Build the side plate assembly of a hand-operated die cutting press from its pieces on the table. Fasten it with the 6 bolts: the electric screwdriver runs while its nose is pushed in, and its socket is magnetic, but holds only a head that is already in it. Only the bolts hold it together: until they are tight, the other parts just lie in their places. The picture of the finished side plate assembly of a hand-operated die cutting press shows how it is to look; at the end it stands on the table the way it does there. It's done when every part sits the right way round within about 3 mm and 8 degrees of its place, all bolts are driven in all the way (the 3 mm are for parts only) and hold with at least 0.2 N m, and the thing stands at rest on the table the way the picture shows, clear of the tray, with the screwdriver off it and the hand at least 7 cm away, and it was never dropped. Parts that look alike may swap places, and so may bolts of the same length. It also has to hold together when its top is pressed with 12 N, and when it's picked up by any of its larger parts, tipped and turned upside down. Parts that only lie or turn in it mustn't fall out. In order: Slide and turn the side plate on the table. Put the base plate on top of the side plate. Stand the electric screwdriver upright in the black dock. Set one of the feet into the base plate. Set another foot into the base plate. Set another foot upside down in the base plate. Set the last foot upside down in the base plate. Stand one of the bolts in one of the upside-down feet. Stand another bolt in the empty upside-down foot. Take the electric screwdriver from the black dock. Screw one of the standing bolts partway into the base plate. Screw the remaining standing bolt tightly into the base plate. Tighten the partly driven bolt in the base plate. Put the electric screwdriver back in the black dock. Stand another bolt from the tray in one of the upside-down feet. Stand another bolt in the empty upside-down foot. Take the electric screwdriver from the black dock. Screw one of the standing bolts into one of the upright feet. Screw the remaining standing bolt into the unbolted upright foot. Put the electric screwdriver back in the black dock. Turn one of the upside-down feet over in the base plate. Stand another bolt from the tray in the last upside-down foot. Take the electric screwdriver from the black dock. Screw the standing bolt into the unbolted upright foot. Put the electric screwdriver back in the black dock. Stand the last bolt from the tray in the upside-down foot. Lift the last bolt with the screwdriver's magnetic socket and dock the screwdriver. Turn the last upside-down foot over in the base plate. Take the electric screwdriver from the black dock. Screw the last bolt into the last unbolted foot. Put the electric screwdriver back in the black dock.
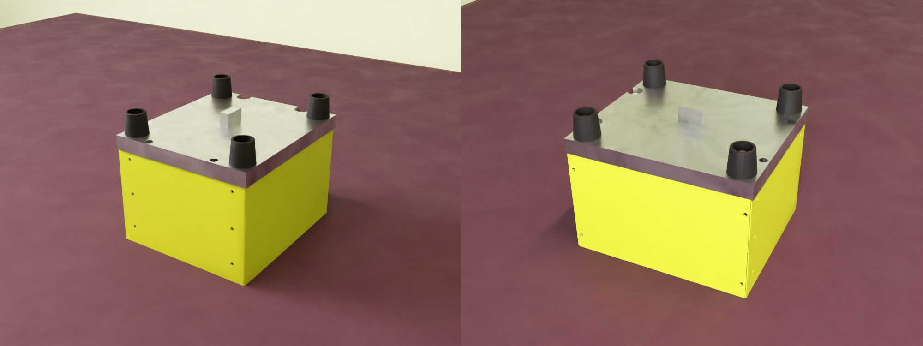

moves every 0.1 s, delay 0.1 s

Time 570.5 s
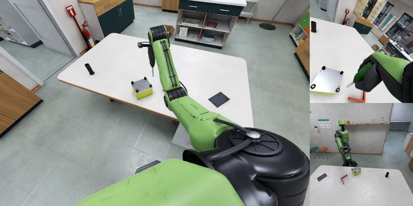C556 R496611404501600500484500599028t515524624i524567625m505567626r490543556e522601322 E478556

R484500500499497501500 B488501492
R483500500499497501500
R485500501500497500500
R490500501500498500500
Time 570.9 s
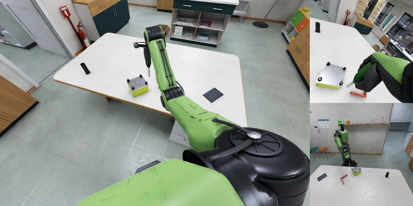C556 R489611403499600500480500598028t515524624i524567625m505567626r490543556e519600322 E478556

R495498499500499500500
hold
R500498498t502531489
R499499499500500500500
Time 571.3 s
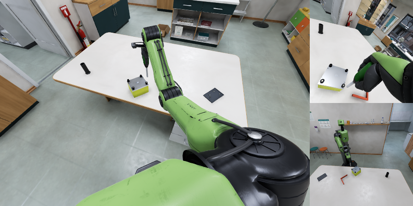C556 R487611403499600500477500597028t515524624i524567625m505567626r490543556e518599321 E478556

hold
hold
hold
R500500500
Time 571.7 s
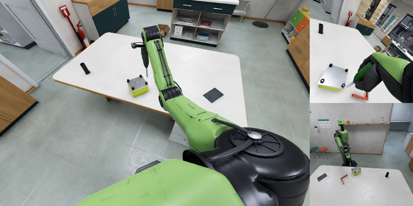C556 R486611403499600499477500597028t515524624i524567625m505567626r490543556e518600321 E478556

R498507505
R496515510
R495518512500499500500
R496517510
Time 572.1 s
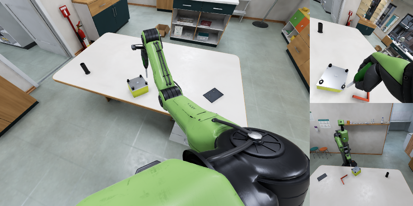C556 R485616405499600499477501597028t515524624i524567625m505567626r490543556e517599321 E478556

R498510505
R500503501
hold
hold
hold
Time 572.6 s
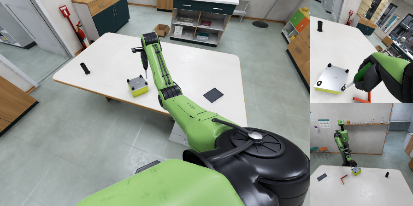C556 R485620408499600499476500597028t515524624i524567625m505567626r490543556e517599321 E478556

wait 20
R500501499
R499504498
R498508496
R496510496
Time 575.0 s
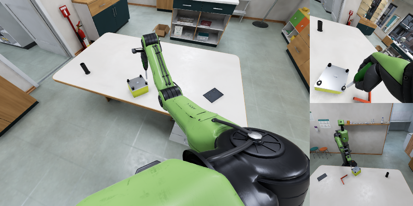C556 R485621407499600499476500597028t515524624i524567625m505567626r490543556e517599321 E478556

R496510496500500501500
R497508497
R499505498
R500502499
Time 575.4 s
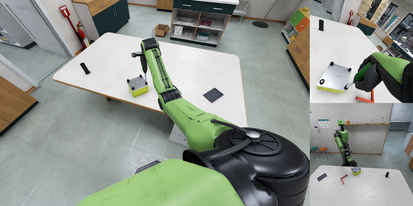C556 R483626406498600499476500597028t515524624i524567625m505567626r490543556e517602319 E478556

hold
hold
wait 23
R500500501
R500501502
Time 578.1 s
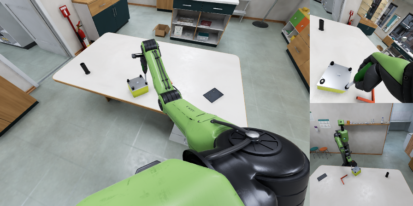C556 R483627406498600499476500597028t515524624i524567625m505567626r490543556e517602319 E478556

hold
hold
R500499499
R500501499
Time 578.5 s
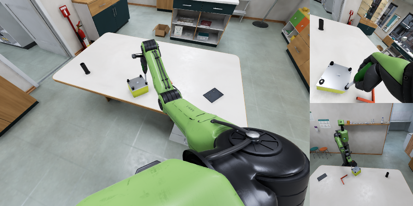C556 R483628406498600499476500597028t515524624i524567625m505567626r490543556e517602319 E478556

R500502499
R499502500
R500501500
R500503500
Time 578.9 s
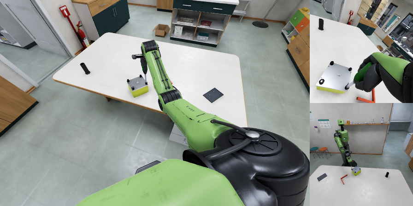C556 R483629407498600499476500597028t515524624i524567625m505567626r490543556e517602319 E478556

R500504500
R500506499
hold
hold
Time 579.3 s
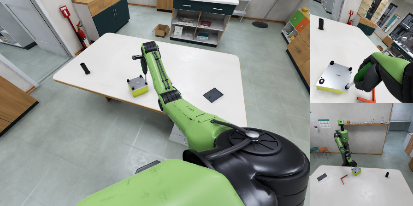C556 R483630407498600500476500597028t515524624i524566625m505567626r490543556e517603319 E478556

R500502500
R500498499
R500498499t503532488
hold
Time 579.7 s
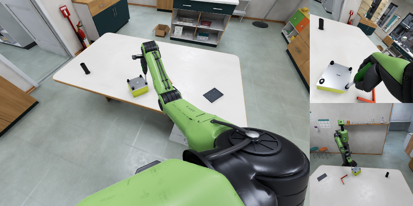C556 R483629407498600499476500597028t515524624i524566625m505567626r490543556e517603319 E478556

hold
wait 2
R500499500
R500498500501499500500
R500496500
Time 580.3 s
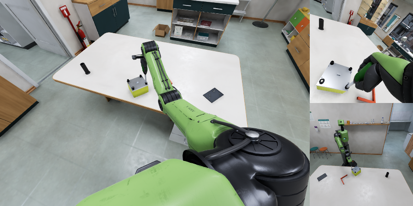C556 R483629406498600499476500597028t515524624i524566625m505567626r490543556e517603319 E478556

R499493500
R499490499
R499488499
R499489499
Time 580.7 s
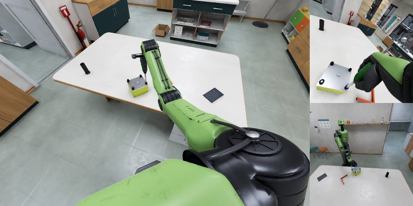C556 R483627406498600500475500597028t515524624i524566625m505567626r490543556e517602319 E478556

R499492500
R500495500
hold
hold
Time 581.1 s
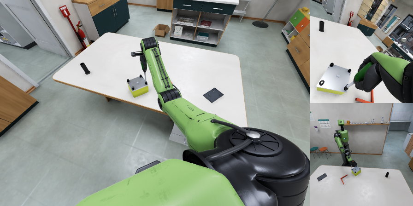C556 R483624406498600500475499597028t515524624i524566625m505567626r490543556e517601319 E478556

hold
hold
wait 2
Rm501483493
hold
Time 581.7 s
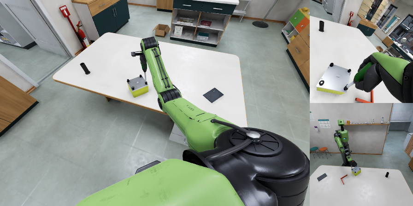C556 R483624406498600500475499597028t515524624i524566625m505567626r490543556e517601319 E478556

hold
Rm499484493
hold
hold
Rt504532488
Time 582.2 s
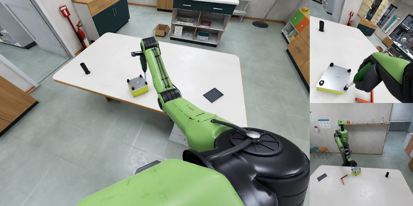C556 R483624406498600500475499597028t515524624i524566625m507568626r490543556e517601319 E478556

hold
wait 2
R500496499
R501493499
R502490500500501500500
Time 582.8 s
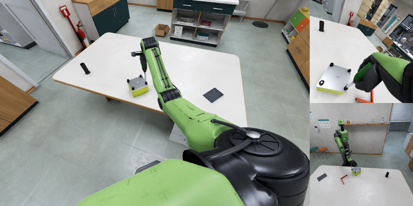C556 R483624406498600500475500597028t515524624i524566625m507567626r490543556e517601319 E478556

R503490502
R503492503499501500500
R502495504t505532488
hold
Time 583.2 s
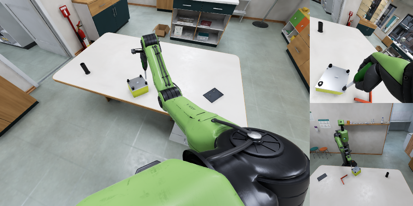C556 R484621407498600500477500597028t515524624i524566625m507567626r490543556e517599321 E478556

hold
hold
hold
Rt503532488
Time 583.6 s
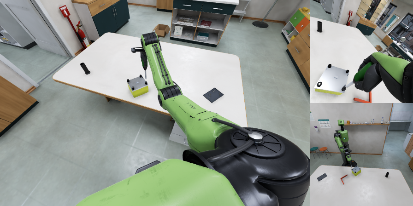C556 R484620408498600499477500597028t516524624i524567625m507567626r490543556e517598322 E478556

hold
hold
hold
hold
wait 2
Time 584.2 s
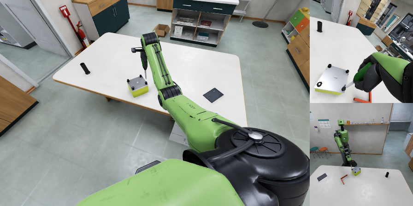C556 R484620408499600499477500597028t516524624i524567625m507567626r490543556e517598322 E478556

hold
hold
Ri497483495
hold
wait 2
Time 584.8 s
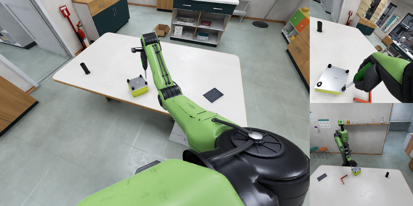C556 R484620408499600499477500597028t516524624i524567626m506567626r490543556e517598321 E478556

hold
hold
hold
hold
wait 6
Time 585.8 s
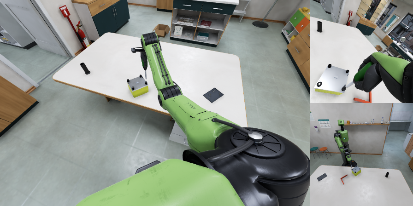C556 R484620408499600499477500597028t516524624i524567626m506567626r490543556e517598321 E478556

hold
hold
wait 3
Rt502532488
hold
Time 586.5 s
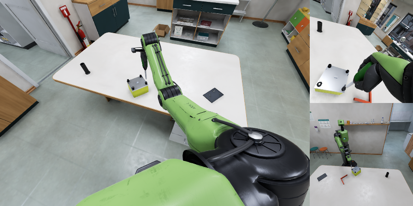C556 R484620408499600499477500597028t516524624i524567626m506567626r490543556e517598321 E478556

hold
hold
Rt504532488
hold
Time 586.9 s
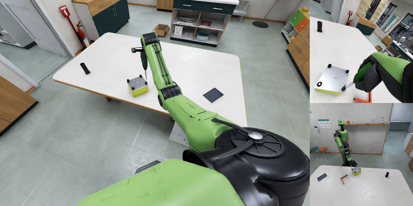C556 R484620408499600499477500597028t515524624i524566626m506567626r490543556e517598321 E478556

hold
hold
hold
R500499501
R499500502
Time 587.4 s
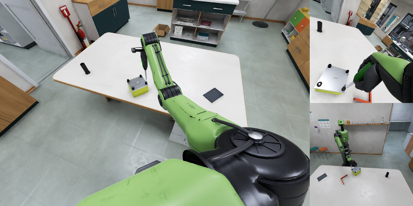C556 R484620408499600499477500597028t515524624i524566626m506567626r490543556e517598321 E478556

R498502503
R498505504501500500500
R498508505
R498510504
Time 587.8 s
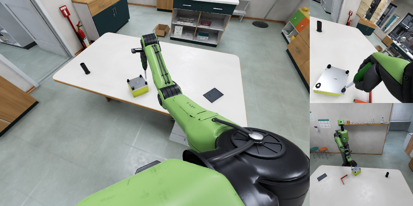C556 R483623410498600500477500597028t515524624i524566626m506567626r490543556e517598322 E478556

R498511502
R499511500
R500510499
R500507500501500500500
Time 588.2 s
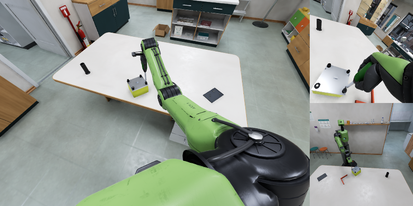C556 R483628411498600500477500597028t515524624i524566626m506567626r490543556e516598322 E478556

R500504500
R500502499500500500500
hold
hold
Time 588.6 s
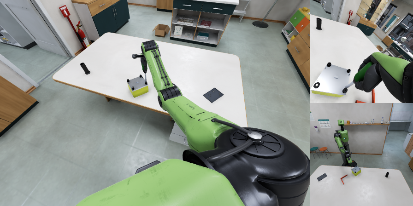C556 R483630411498600500477499597028t515524624i524566626m506567626r490543556e517599321 E478556

R499498500
hold
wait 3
Rt504532488
hold
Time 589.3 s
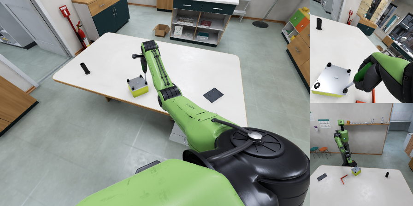C556 R483630411498600500477499597028t515524624i524566626m506567626r490543556e517599321 E478556

hold
hold
hold
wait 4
R501497499
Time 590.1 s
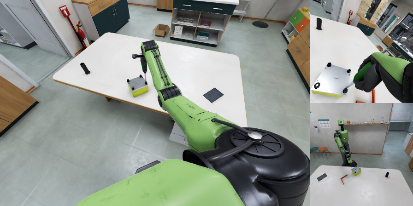C556 R483630411498600500477499597028t515524624i524567626m506567626r490543556e517599321 E478556

hold
R501499500
R500501500
R499501500
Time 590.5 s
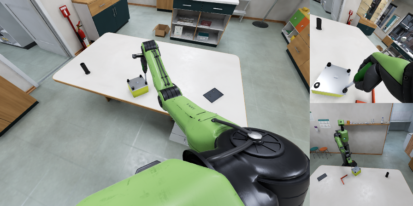C556 R483630411498600500477500597028t515524624i524567626m506567626r490543556e517599321 E478556

hold
R500500499
R500500499
Rm499484494
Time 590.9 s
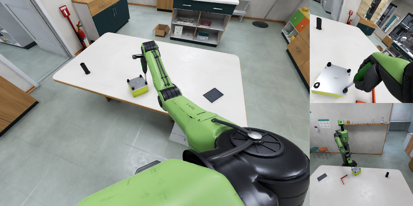C556 R483631411498600500477499597028t515524624i524567626m506567626r490543556e517599321 E478556

hold
hold
Ri498483494
hold
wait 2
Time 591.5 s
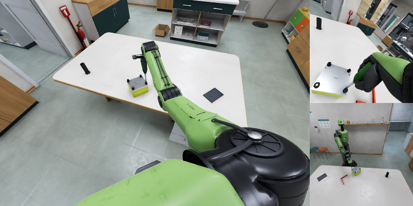C556 R483631411498600500477499597028t515524624i524566625m506567626r490543556e517600321 E478556

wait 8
R500497499
R500496499
R500497500
R500498501
R500499501
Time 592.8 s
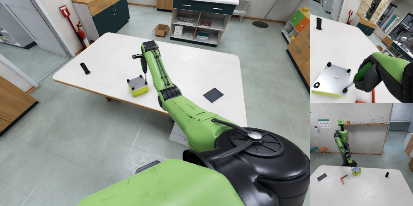C556 R483631411498600500477499597028t516524624i524566625m506567626r490543556e517599321 E478556

R500500500
R501501500
R501500501
R500499501
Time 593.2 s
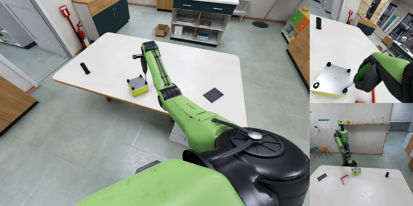C556 R483631411498600500477500597028t516524624i524566625m506567626r490543556e517599321 E478556

R499498500
hold
hold
R499499499
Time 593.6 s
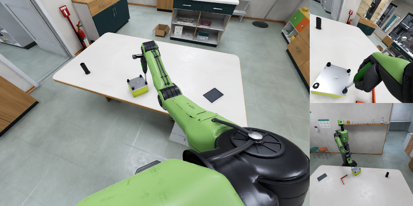C556 R483631411498600500477500597028t516524624i524566625m506567626r490543556e517599321 E478556

hold
R500498498
R500498498
hold
R500498499
